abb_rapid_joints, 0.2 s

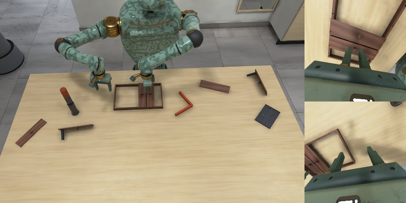R joints 94 73 -75 124 -130 118 26, 436 -330 121, 0 0 -100, -26 -97 0, 70. L joints 125 -4 -116 93 -90 74 -23, 445 -69 83, 0 -1 -100, -100 0 0, 22. Torso joints 198. Base. Camera 1319 -138 1190, -57 7 -82, 13 99 -1
T_ROB_R: MoveAbsJ [94.3,73.0,-74.8,124.0,-129.8,118.1,25.8], vmax, fine, tool0;
T_ROB_R: g_MoveTo 70.0;
T_ROB_L: MoveAbsJ [125.5,-4.1,-115.7,93.5,-89.8,74.2,-22.9], vmax, fine, tool0;
T_ROB_L: g_MoveTo 21.5;
Set_torso [198.1];
Set_base [0.0,0.0,0.0];

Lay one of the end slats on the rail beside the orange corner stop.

T_ROB_R: MoveAbsJ [94.3,72.9,-74.9,124.0,-129.9,118.2,25.8], vmax, fine, tool0;
T_ROB_L: MoveAbsJ [125.5,-4.1,-115.7,93.5,-89.8,74.1,-22.8], vmax, fine, tool0;
Set_base [-4.4,-9.4,5.1];
